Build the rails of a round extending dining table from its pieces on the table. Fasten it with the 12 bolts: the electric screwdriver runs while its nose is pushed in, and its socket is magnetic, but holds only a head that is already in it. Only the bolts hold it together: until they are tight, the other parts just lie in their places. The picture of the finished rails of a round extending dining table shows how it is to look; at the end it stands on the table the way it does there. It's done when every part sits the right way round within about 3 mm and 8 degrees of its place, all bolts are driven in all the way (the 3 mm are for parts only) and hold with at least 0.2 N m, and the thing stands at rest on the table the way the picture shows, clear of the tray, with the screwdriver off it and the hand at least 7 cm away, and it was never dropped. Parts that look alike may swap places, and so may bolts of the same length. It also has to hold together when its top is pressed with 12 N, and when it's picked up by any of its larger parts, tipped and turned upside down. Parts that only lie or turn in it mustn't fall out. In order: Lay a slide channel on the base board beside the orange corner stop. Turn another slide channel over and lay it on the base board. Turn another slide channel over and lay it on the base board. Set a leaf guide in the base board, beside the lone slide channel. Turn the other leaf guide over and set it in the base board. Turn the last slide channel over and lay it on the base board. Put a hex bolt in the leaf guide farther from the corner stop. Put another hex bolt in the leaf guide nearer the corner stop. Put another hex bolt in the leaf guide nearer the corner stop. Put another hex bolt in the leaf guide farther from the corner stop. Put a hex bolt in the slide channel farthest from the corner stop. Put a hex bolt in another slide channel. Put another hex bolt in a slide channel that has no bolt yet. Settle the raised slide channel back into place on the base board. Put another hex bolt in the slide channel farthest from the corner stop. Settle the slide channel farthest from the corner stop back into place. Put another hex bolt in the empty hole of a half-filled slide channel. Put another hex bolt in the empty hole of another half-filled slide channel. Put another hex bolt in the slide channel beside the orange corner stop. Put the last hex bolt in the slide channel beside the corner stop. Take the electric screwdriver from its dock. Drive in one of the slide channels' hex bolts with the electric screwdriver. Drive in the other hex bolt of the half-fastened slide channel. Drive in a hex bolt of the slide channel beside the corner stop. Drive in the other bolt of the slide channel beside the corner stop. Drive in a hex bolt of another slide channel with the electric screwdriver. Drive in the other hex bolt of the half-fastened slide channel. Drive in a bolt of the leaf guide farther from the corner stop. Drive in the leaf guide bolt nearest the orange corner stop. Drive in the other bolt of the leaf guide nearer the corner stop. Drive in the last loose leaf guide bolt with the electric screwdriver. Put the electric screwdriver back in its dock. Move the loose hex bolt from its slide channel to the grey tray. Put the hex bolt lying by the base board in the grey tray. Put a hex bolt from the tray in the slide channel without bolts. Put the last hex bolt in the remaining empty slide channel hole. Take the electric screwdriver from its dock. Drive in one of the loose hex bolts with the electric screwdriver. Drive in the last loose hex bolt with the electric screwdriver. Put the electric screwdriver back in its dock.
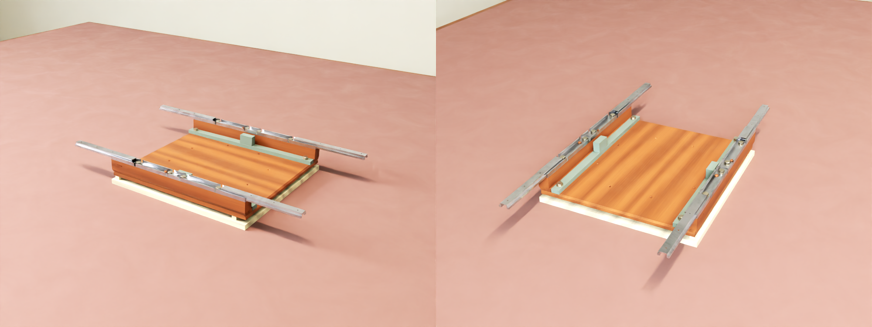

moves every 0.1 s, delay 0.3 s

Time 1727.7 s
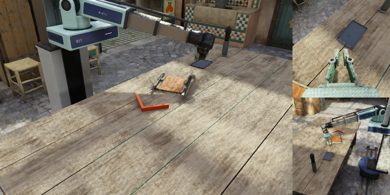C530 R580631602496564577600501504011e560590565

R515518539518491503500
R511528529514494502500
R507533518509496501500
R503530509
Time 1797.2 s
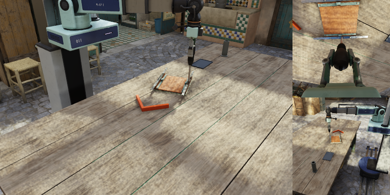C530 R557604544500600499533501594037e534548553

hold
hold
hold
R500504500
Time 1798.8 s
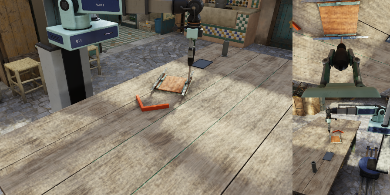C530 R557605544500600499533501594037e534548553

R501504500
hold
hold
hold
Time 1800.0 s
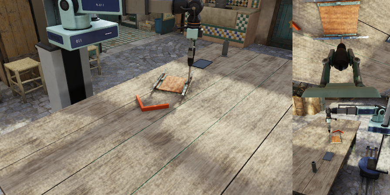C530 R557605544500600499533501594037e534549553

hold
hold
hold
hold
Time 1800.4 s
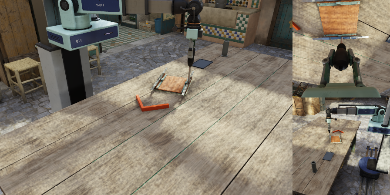C530 R557605544500600499533501594037e534549553

R501505500
hold
hold
hold
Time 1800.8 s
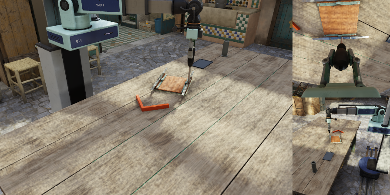C530 R557606544500600499533501594037e534549553

hold
hold
hold
hold
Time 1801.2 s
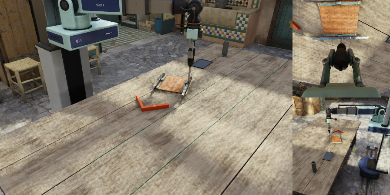C530 R557606544500600499532501595037e534549553

hold
hold
hold
hold
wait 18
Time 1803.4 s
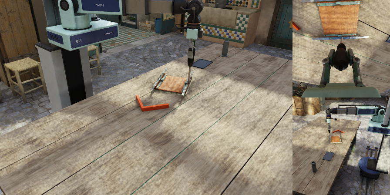C530 R557606544500600499533501594037e534549553

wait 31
R501504501500500501500
R502502505497500501500
R504500510493500503500
R505500516489500504500
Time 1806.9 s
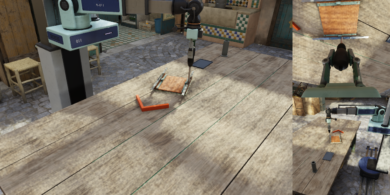C530 R557606544500600499533501594037e534549553

R507501521485500505500
R509503525483500506500
R510505527481500506500
R510507527481501507500
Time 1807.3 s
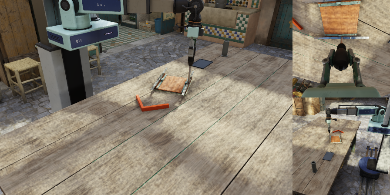C530 R558605548497600491533510594037e536549558

R509508526482501506500
R508509523484500506500
R506508519487500505500
R504505513491500503500
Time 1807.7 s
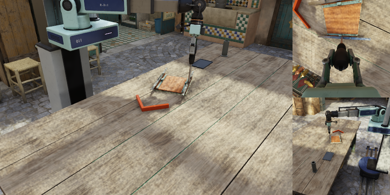C530 R562606556490595469531532589037e542552575

R502502507
R501498503498500501500
R500494500501500500500
R499490497504500499500
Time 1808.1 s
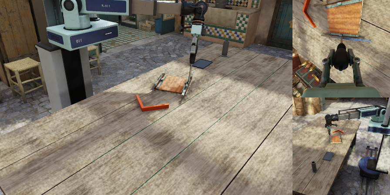C530 R564609562485588455529547583037e548557589

R497487492508500497500
R496488489513500496500
R495490487516500494500
R495492486518500494500
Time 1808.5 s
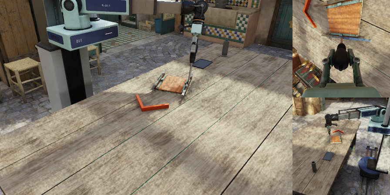C530 R563607562485589457529545584037e548556589

R495493486519500493500
R496493487518500494500
R496494488516500494500
R496495490513500495500
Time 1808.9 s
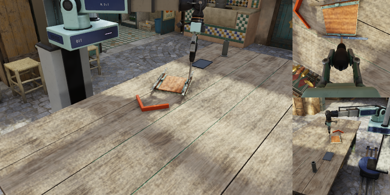C530 R562604557492597477532525591037e542549575

R497496492510500496500
R498496494508500497500
R499497496
R499498498503500499500
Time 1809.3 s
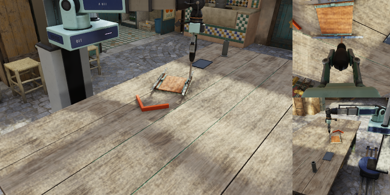C530 R561602554498600493533507594037e538546564

hold
hold
hold
hold
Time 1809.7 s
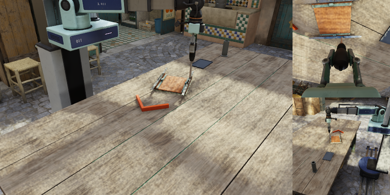C530 R560601553500600498533502594037e537545561

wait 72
R501499502
R502500507
R503501510
R503502510
R503502507
hold
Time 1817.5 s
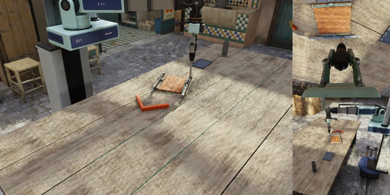C530 R560601553500600498533502594037e537545561

hold
hold
hold
hold
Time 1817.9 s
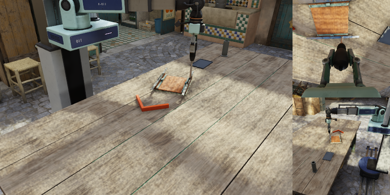C530 R561602556500600498533502594037e538546564

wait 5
R500500500
R500501500
hold
R500501501
R500501501
hold
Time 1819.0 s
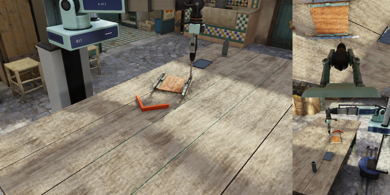C530 R562603556500600498533502594037e538546564

R500501500
hold
hold
hold
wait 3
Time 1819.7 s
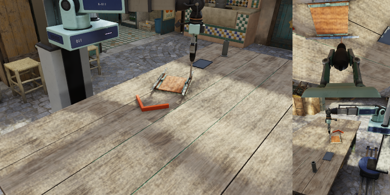C530 R561603556500600498533502594037e538547564

hold
hold
hold
R499500499
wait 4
R500500499
hold
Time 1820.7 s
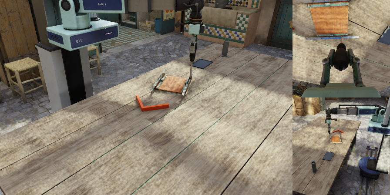C530 R561603556500600498533502594037e538547563

hold
hold
hold
hold
